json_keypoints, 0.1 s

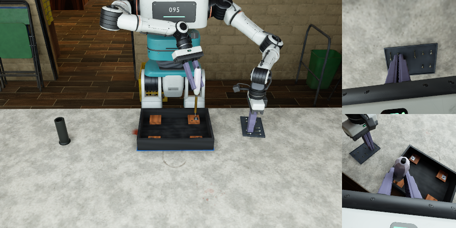R 422 97 183, 57 29 -77, 45 -89 0, 28. L 512 332 15, 0 0 -100, -100 8 0, 2. Base. Camera 1538 -31 781, -83 1 -56, 1 100 0
{"right": {"points": [352.8, 62.3, 275.4, 410.6, 118.6, 183.4, 432.4, 75.7, 183.4]}, "left": {"points": [512.3, 331.3, 135.5, 501.4, 332.5, 15.5, 523.2, 330.8, 15.5]}, "base": [0.0, 0.0, 0.000]}

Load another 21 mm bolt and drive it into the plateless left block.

{"right": {"points": [352.7, 62.5, 274.4, 417.0, 106.1, 182.4, 426.1, 88.1, 182.4]}, "left": {"points": [512.0, 331.5, 135.6, 502.1, 332.6, 15.6, 522.1, 331.0, 15.6]}}
